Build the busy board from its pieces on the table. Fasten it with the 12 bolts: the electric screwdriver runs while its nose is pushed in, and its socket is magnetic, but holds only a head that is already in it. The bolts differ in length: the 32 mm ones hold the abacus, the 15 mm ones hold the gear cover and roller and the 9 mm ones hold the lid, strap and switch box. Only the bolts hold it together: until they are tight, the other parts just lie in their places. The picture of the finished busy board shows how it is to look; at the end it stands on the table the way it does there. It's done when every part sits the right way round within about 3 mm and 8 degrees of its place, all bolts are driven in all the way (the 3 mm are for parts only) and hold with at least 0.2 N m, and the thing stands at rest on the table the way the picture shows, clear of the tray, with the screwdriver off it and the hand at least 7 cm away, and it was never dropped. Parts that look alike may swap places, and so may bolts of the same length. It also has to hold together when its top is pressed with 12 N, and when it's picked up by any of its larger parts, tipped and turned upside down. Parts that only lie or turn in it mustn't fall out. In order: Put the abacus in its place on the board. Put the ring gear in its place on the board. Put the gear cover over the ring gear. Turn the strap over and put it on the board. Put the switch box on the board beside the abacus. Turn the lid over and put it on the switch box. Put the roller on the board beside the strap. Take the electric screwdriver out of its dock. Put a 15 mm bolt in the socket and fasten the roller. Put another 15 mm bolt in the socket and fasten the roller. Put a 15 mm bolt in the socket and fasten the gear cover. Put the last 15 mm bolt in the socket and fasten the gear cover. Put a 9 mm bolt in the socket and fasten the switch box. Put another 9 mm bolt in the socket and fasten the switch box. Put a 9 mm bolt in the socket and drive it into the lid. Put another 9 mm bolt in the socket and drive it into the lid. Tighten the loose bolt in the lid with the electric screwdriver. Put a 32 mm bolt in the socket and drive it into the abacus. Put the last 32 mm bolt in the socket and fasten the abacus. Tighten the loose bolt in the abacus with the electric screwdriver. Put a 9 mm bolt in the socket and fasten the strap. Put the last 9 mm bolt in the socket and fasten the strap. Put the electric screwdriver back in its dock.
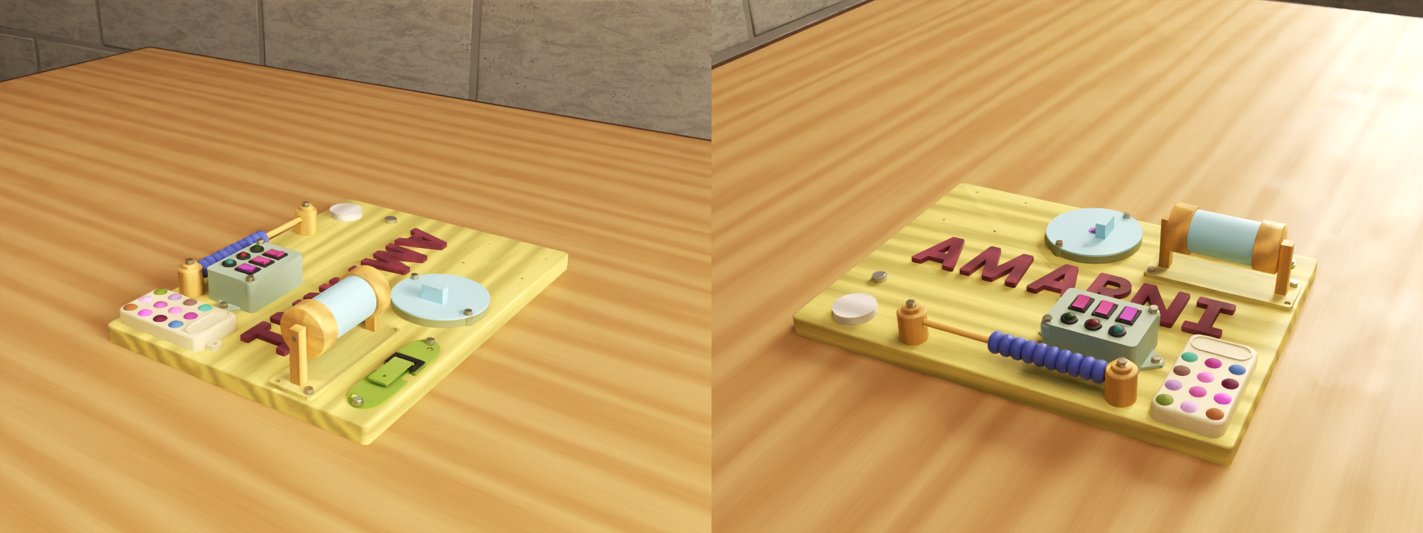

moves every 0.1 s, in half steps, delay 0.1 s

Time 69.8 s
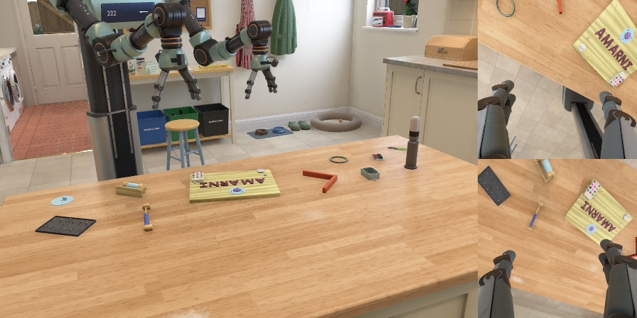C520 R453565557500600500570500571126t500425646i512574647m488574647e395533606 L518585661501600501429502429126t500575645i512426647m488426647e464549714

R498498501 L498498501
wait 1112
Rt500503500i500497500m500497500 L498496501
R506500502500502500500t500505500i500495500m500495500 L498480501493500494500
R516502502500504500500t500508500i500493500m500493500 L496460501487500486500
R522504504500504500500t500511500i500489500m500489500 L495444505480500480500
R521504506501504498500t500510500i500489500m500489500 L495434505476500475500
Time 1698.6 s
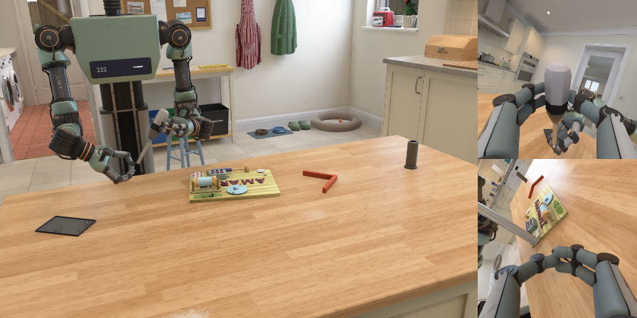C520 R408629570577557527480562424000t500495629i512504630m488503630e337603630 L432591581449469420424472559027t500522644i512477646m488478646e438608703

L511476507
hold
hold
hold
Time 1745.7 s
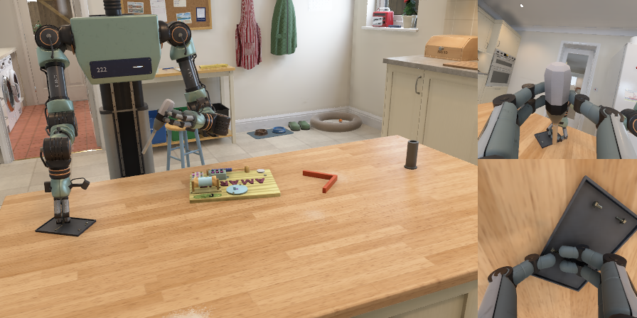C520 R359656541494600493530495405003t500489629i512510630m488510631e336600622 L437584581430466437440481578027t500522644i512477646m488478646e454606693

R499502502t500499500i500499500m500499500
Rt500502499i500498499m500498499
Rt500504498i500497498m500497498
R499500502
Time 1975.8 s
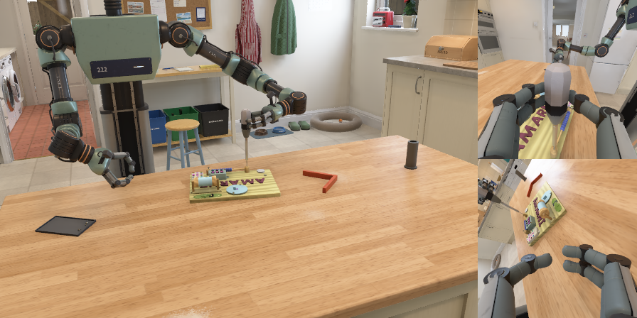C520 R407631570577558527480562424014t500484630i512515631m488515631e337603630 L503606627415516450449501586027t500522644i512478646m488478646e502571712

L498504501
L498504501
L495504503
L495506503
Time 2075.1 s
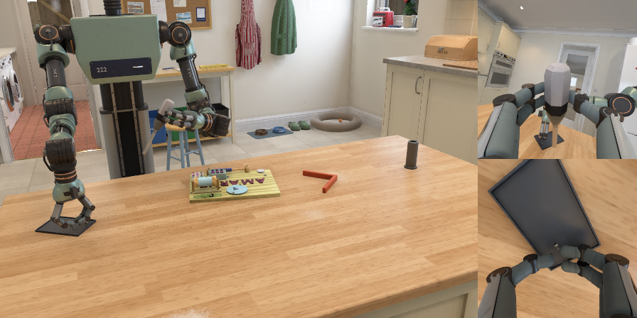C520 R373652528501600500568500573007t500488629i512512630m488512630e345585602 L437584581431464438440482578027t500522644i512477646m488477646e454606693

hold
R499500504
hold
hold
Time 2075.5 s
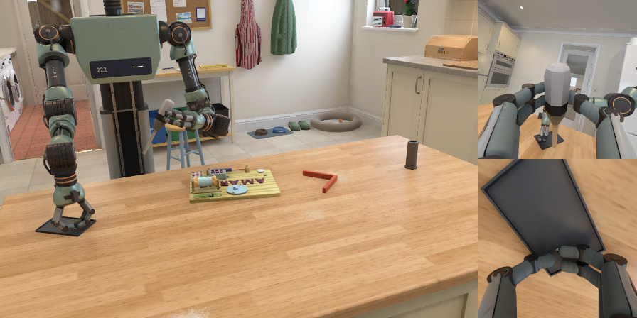C520 R373655529501600500568500574007t500488629i512511631m488511630e345585602 L437584581431464438440482578027t500522644i512477646m488477646e454606693

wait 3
R499498502
R499500502
R499502502
R499504502
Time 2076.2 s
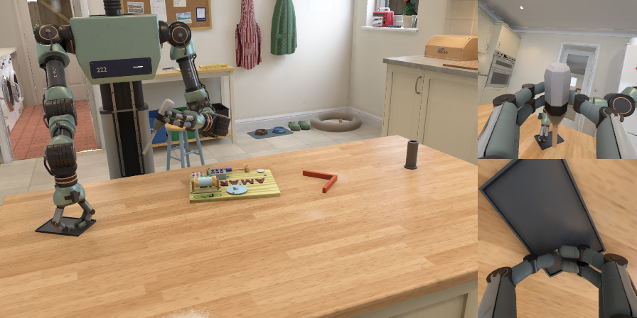C520 R373655529501600500568500574007t500487629i512511631m488512631e345584602 L437584581431464438440482578027t500522644i512477646m488477646e454606693

R499504502
R498504501
R499498504
hold
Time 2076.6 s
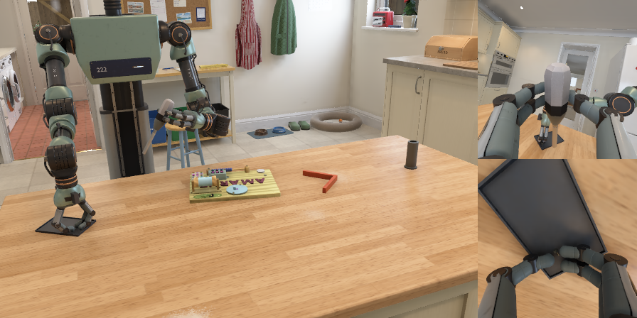C520 R373656529501600500568500574007t500487629i512511630m488511630e345584602 L437584581431464438440482578027t500522644i512477646m488478646e454606693

R499498502
hold
hold
hold
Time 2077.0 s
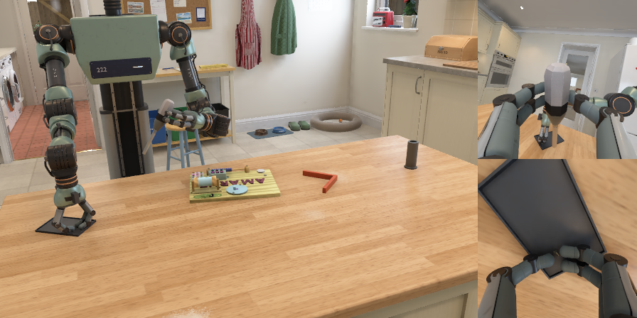C520 R373656529501600500568500574007t500487629i512511631m488512631e345584602 L437584581431464438440482578027t500522644i512477646m488477646e454606692

hold
hold
R498498501t500505500i500495500m500495500
R498500501
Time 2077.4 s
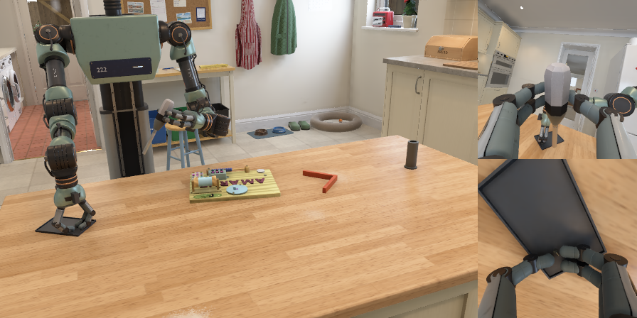C520 R373656529501600500568500574007t500487629i512511631m488511631e345584602 L437584581431464438440482578027t500522644i512477646m488477646e454606693

Ri500495500m500495500
Rt500504500i500496500m500495500
Rt500500499i500499500m500499500
Rt500502499i500498499m500498499
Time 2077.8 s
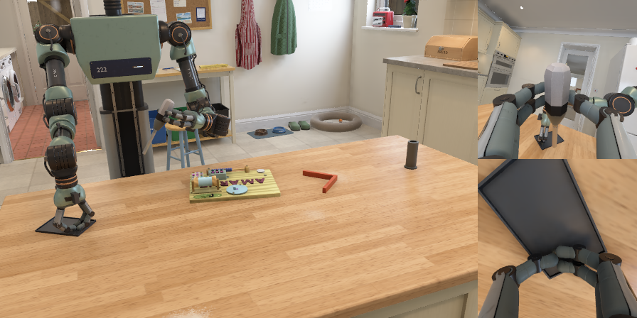C520 R373656529501600500568500574000t500493629i512506630m488505630e345584602 L437584581431464438440482578027t500522644i512477646m488477646e454606693

Rt500504497i500497498m500497498
Rt500504498
R499500502t500502499i500498499
Ri500499500m500499500
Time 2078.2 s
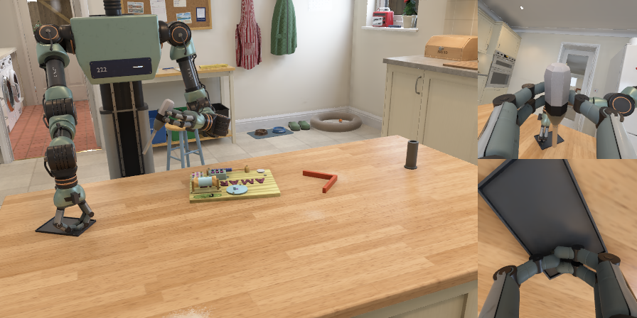C520 R373656529501600500568500574000t500494628i512504629m488504629e345584602 L437584581431464438440482578027t500522644i512477646m488477646e454606693

hold
hold
hold
hold
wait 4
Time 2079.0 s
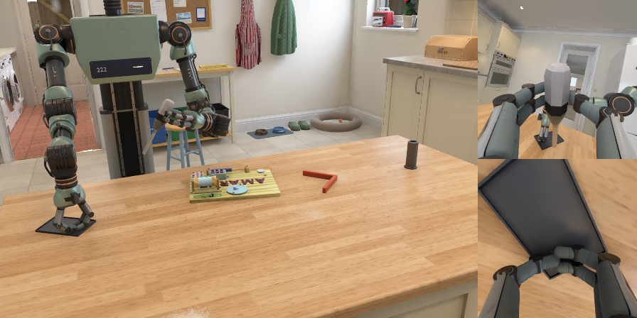C520 R373656529501600500568500574000t500494628i512504629m488504630e345584602 L437584581431464438440482578027t500522644i512477646m488477646e454606692

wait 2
R499496504
R499492504
R499486502
R498476501
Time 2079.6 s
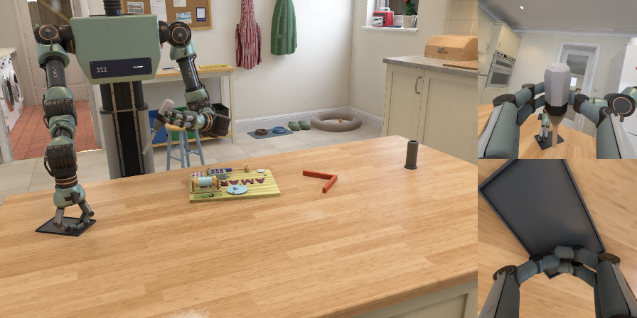C520 R373656529501600500568500574000t500494628i512504629m488504630e345585602 L437584580431464438440482578027t500522644i512477646m488477646e454607692

R500470506501508498500
R507466512503522495500
R514468518507536489500
R518476526508548486500
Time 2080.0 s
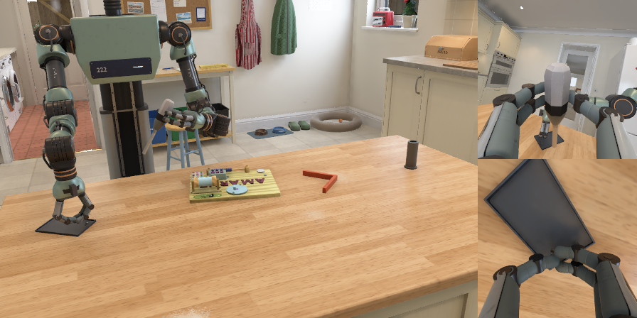C520 R374649530504600501575496566000t500494628i512504630m488504630e345586604 L437584581431464438440482578027t500522644i512477646m488477646e454606693

R519482530510556484500
R523484531513558483500
R523484529514558485500
R523486531516558486500
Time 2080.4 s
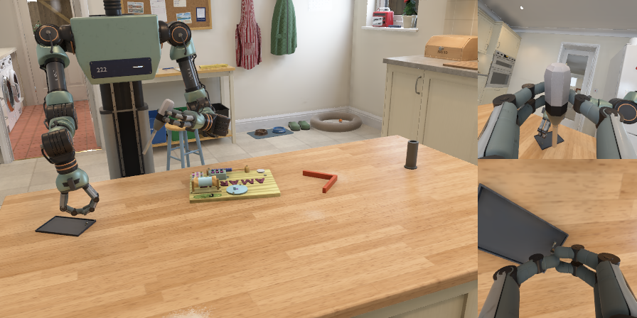C520 R380646536517598505594482528000t500494628i512504630m488504630e343590607 L437584581430464438440482578027t500522644i512477646m488477646e454606693

R523484531519556484500
R520484532521556485500
R519484530522554487500
R521488530526554488500
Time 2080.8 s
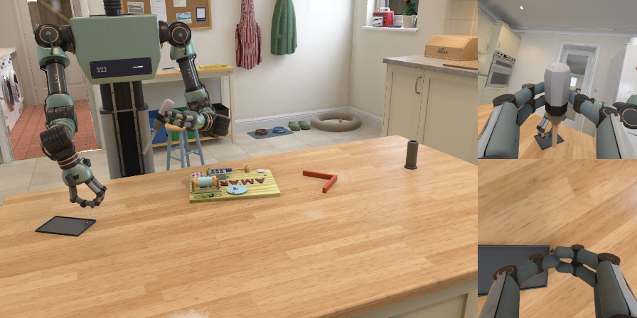C520 R385642542530595508594471483000t500494628i512504630m488504630e341593612 L437584581430464438440482578027t500522644i512477646m488477646e454606693

R523486531528556487500
R521486530528554487500
R521484530530552489500
R523484531534552490500
